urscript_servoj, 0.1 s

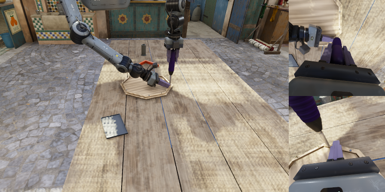R joints 48 1 -102 53 5 3 -120, 524 203 37, 38 81 -45, 91 -42 0, 0. L joints 102 35 -124 96 -62 6 135, 505 233 190, 0 0 -100, 25 97 0, 33. Torso joints 479. Base. Camera 1377 -333 595, -77 35 -54, 41 91 1
servoj([0.8455, 0.0255, -1.7782, 0.9216, 0.0885, 0.0586, -2.0984]) # right
rq_move(255) # right
servoj([1.7761, 0.6149, -2.1678, 1.6816, -1.0839, 0.1123, 2.3586]) # left
rq_move(164) # left
set_torso([0.479])
set_base([0.000, 0.000, 0.0000])

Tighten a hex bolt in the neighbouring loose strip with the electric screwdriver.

servoj([0.8441, 0.0267, -1.7817, 0.9220, 0.0810, 0.0533, -2.0976]) # right
servoj([1.7763, 0.6215, -2.1674, 1.6955, -1.0819, 0.1012, 2.3646]) # left
rq_move(252) # left
set_base([0.000, 0.000, -0.0001])
